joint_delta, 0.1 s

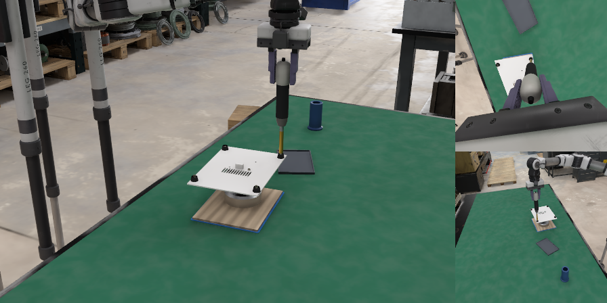R joints 43 102 -86 73 -81 97 -70, 847 -64 294, 1 -1 -100, 98 18 1, 34. Torso joints 668. Base. Camera 1332 -1239 670, -43 81 -40, 88 47 -1

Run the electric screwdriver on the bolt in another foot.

R499499500500503501501490 B500500500
